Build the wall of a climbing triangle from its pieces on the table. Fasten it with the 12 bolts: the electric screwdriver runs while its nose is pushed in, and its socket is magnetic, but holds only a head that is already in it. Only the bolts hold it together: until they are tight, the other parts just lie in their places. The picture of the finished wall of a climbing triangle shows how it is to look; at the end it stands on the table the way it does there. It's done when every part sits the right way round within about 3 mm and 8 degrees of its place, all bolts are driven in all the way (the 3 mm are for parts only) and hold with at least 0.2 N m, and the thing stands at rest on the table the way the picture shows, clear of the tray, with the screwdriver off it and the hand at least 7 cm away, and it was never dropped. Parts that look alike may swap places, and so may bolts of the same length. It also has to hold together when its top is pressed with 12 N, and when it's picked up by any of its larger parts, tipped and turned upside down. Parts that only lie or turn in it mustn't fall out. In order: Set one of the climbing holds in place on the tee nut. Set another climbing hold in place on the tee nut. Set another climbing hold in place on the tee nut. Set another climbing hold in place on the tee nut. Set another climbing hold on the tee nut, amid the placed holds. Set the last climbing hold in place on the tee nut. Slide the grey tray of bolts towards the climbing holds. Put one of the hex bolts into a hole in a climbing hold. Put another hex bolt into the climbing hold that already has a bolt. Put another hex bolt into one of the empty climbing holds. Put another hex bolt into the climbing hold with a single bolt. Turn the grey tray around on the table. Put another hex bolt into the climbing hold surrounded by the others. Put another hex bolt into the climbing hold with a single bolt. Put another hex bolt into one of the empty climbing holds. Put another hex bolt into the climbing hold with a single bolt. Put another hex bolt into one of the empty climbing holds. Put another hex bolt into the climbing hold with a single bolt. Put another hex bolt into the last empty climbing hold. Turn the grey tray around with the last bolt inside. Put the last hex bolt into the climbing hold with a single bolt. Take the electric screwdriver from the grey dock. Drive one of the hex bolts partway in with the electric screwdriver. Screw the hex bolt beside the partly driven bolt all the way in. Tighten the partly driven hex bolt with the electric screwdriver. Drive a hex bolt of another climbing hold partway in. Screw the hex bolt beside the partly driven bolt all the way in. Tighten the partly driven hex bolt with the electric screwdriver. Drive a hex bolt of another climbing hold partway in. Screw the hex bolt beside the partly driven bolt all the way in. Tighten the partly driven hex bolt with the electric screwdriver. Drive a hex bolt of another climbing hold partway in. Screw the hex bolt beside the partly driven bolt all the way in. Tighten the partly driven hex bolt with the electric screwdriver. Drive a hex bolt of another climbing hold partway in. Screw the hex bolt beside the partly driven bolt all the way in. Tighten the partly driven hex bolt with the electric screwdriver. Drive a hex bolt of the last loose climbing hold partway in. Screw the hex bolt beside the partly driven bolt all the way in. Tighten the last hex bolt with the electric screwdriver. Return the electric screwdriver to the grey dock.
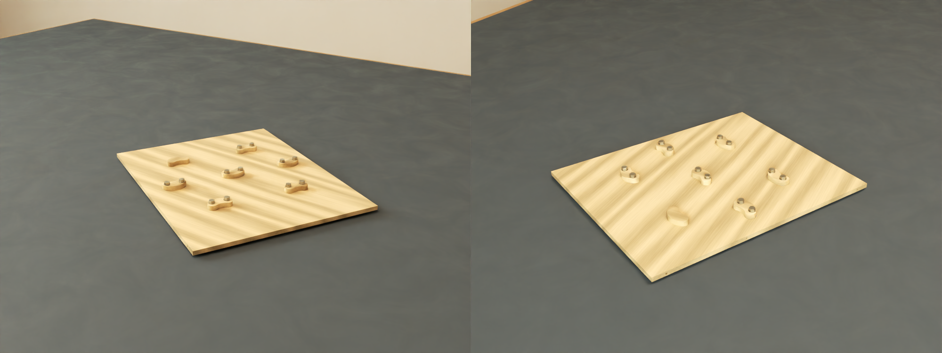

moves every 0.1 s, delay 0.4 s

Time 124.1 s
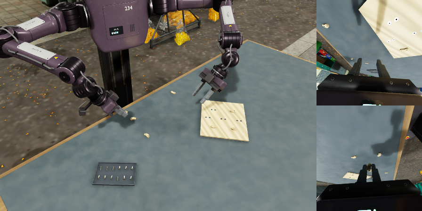C540 R465673445557578527456502590013e359600459 L539673467438573471557516420044e576595561

R516489512523511491500 L468489499481507510500
R515489511523510492500 L468489500481506509500
R515489511524509492500 L468488499481506509500
R515489511524508492500 L469488498480505509500
R515489512524507493500e504515500 L470488498480504509500
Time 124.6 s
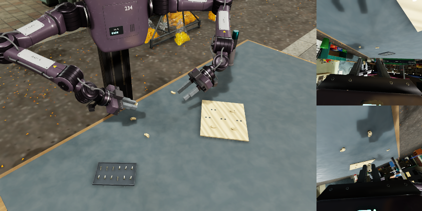C540 R475667451576554536478470593013e356607462 L521666466421549464540496408044e576601566

R515487512525506493500 L470488499481503508500e498513491
R514488512524504493500 L471489499482502507500
R513490510522503493500 L475491500484501507500
R512491508519502494500 L479492501487501506500
R508493506513500496500 L486494500491500504500
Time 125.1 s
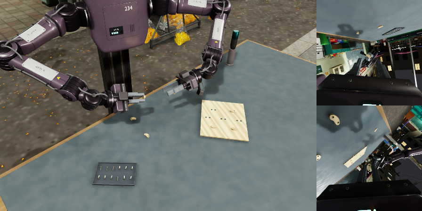C540 R484661457588525541485433572013e356615463 L504660465411521459534468411044e576609566

R503496504507500498500 L492496500495500502500
R501498502 L497498501498500501500
L499499501
hold
hold
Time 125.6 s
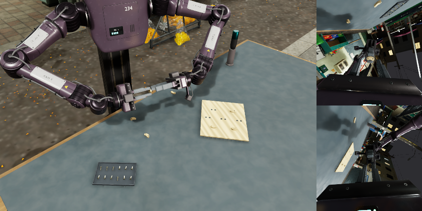C540 R490657461590501543479414546013e359624464 L493656464409502458536451420044e575615562

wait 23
L499499500
L496500497
L494500495499500500500
L493500495499500501500
L495500496
L497500498
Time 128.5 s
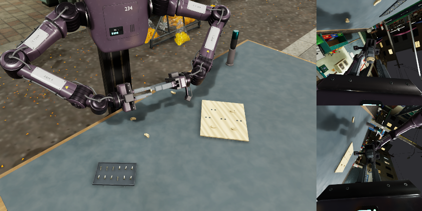C540 R490657462591501542479413546013e359625464 L492656464409501458537451421044e574616562

hold
hold
L500499501500500500497
hold
hold
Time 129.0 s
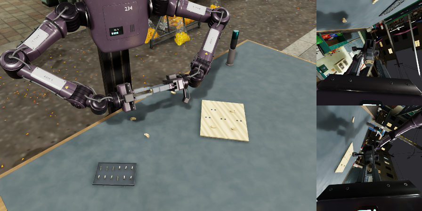C540 R490657461591501542479413546013e359625464 L490657461409500458537451421044e574618559

L500499501500500500497
hold
L499499501500500500497
hold
L500500501500500500497
L500500501
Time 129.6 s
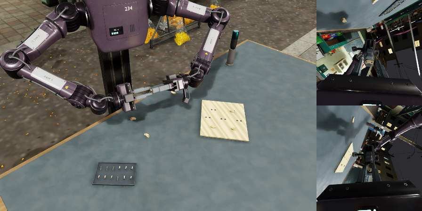C540 R490657462591501542479413546013e359625464 L490656461409500458537451421038e574618559

L500499501499500500497
hold
L499499501500500500497
hold
L500500501500500500497
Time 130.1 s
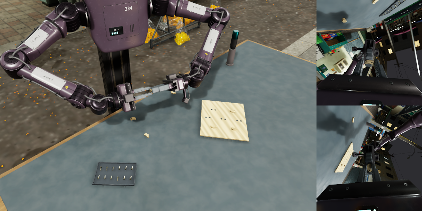C540 R490657462591501542479413546013e359625464 L490657461409500458537451421029e574618559

hold
hold
hold
L499499500
hold
hold
L500499501
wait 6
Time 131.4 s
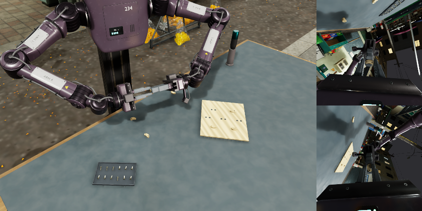C540 R490657461591501542479413546013e359625464 L490656461409499458537451421026e574618559

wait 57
R499499501500500500513
hold
hold
hold
hold
hold
R498500500 L501500502
R494499498 L506499503
R490499496500500501500 L513500504502500499500
R488502493499500504500 L520502503507500497500
R490505491497500507500 L527506501512500495500
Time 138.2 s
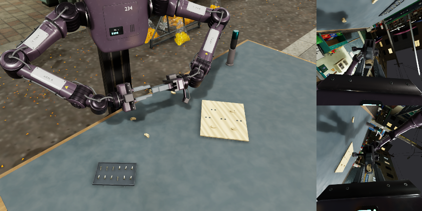C540 R490657462591501542479413545026e359625464 L490656461409499458537451421026e574618559

R495509490496500513500 L532509499518499492500
R500512490495500518500 L536510496522498490500e503478500
R503514490493501522500 L538510495524496490500
R504516489492501524500 L539510496525494490500
R503516489492501524500e521482483 L539510497524493489500
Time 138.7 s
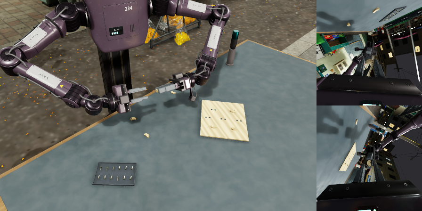C540 R485658458590507542484413547026e356622465 L499658462410507458535457417026e575614563

R501515488492501524500 L539509497523493488500
R499515488492502524500 L538510497523491488500
R498516487492502524500 L538511496523490488500e496481479
R498516486491502524500e537482484 L539512497522489488500
R498516486491503524500 L540510497521487487500e493483474
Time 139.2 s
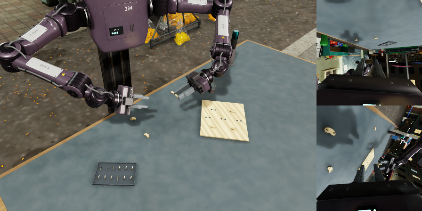C540 R487667451578551537523422559026e365611457 L522664460419545462540494408026e576602561

R500515487491503524500 L540510497519486487500
R499517488491503524500 L540513498519486487500
R499513487490503523500 L540510497518485486500
R498512487490503522500 L540509497517484485500
R497511489491503520500 L542508497515484484500
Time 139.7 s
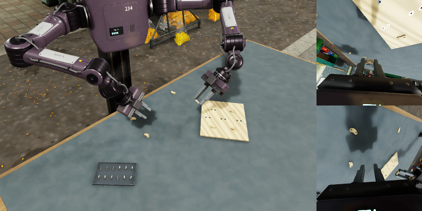C540 R486675444552582524553447567026e380603450 L542669457438573471558518420026e574593553

R498512492493502516500e546488505 L543508497514483484500e480493465
R498517494495501512500 L541509497513482483500
R498520495496501508500e527502505 L537509497511483483500e478509465
R498519498 L531513497509485485500
R499512500499500501500 L525517498507487488500
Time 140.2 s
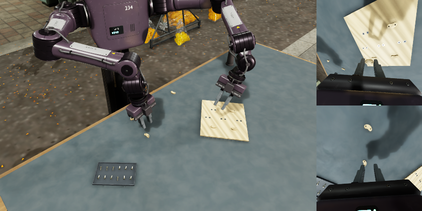C540 R486683436513599506571486569026e406597448 L566675456466593484583522449026e568588538

R498506501 L516521498504492491500
L507523499502496495500
R499499501 L502520501
L499514501
L498506502
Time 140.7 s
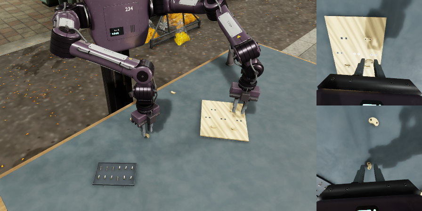C540 R486692434500600500573500568026e418596450 L586682454495600498598504480026e558591523

hold
L498499501
hold
hold
hold
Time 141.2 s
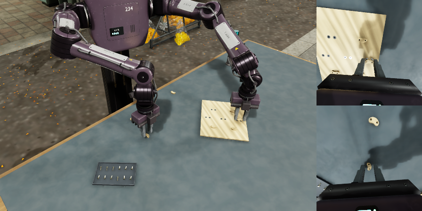C540 R486693434500600500573500568026e418597450 L588691454500600500599500484026e556598519

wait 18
L499501503
L499503503500499499500
L499504504
L499503504e495510495
L499501503
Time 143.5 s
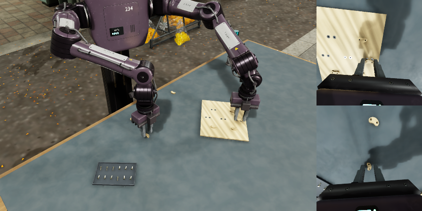C540 R486693434500600500573500568026e418597450 L588691454500600500599500484026e556598519

hold
hold
hold
hold
hold
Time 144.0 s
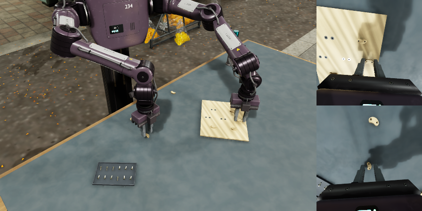C540 R486693434500600500573500568026e419595450 L589693454500600500599500485026e556600519

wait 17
L499498502
hold
L498498501
L498499501
L498500501
L498500502
L498500502
hold
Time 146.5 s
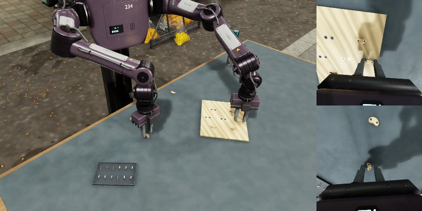C540 R486693434500600500573500568026e419596450 L589693454500600500599500485026e555600519

hold
hold
hold
hold
hold
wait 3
